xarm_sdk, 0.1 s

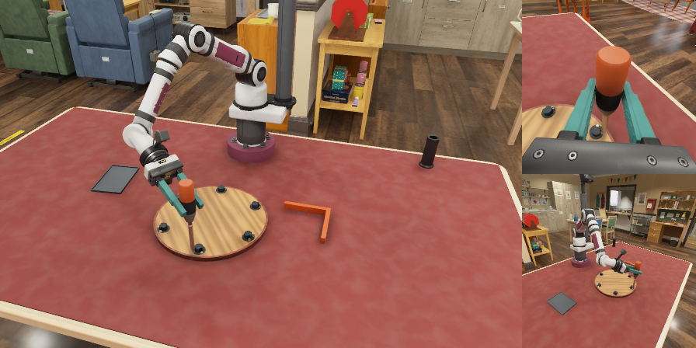R 556 25 161, 51 77 -38, 83 -56 0, 34. Camera 1225 368 724, -81 -22 -54, -27 96 1
arm.set_servo_cartesian([556.0, 24.5, 161.4, -179.6, -67.4, 55.8])
arm.set_gripper_position(365)

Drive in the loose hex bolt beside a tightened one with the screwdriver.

arm.set_servo_cartesian([559.4, 23.4, 164.4, -179.6, -67.5, 55.7])
arm.set_gripper_position(261)
